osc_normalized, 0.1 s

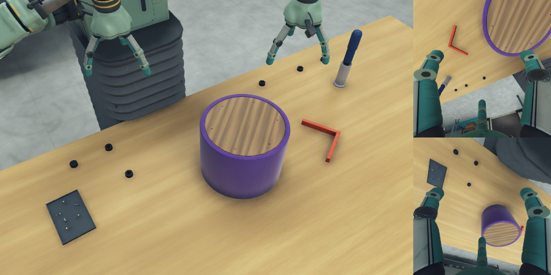R 367 -136 379, -1 1 -100, 1 100 1, 142, tips 0 -82 147, 71 41 147, -71 41 147. L 545 282 367, -1 1 -100, 0 -100 -1, 142, tips 0 82 147, 71 -41 147, -71 -41 147. Base. Camera 1132 -344 973, -56 34 -76, 51 86 0

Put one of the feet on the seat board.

[-0.009, 0.020, 0.005, -0.005, -0.002, 0.000, -1.00, 0.000, 0.000, 0.000, 0.000, 0.000, 0.000, 0.000, 0.000, 0.000, -0.008, 0.020, -0.001, -0.005, -0.002, 0.000, -1.00, 0.000, 0.000, 0.000, 0.000, 0.000, 0.000, 0.000, 0.000, 0.000, 0.000, 0.000, 0.000]
